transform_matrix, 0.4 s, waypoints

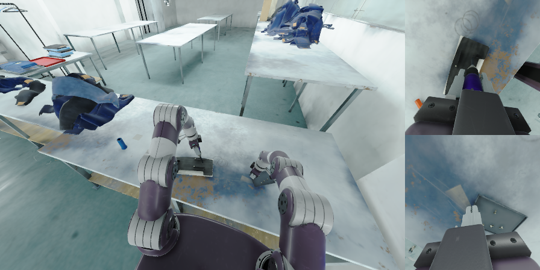R 547 -165 40, -2 7 -100, 90 -44 -5, 2. L 523 219 204, 3 -23 -97, -92 -38 6, 37. Base. Camera 22 25 889, 67 22 -71, 31 -95 0
right matrix: 0.443 0.896 -0.020 0.547 0.895 -0.441 0.070 -0.165 0.054 -0.049 -0.997 0.040; gripper: 0.002
left matrix: 0.388 -0.921 0.031 0.523 -0.895 -0.384 -0.228 0.219 0.222 0.060 -0.973 0.204; gripper: 0.037
base: 0.000 0.000 0.000

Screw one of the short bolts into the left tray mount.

right matrix: 0.862 0.505 -0.050 0.525 0.504 -0.843 0.188 -0.127 0.053 -0.187 -0.981 0.044; gripper: 0.000
left matrix: 0.374 -0.926 0.051 0.464 -0.789 -0.347 -0.508 0.166 0.488 0.149 -0.860 0.208; gripper: 0.000
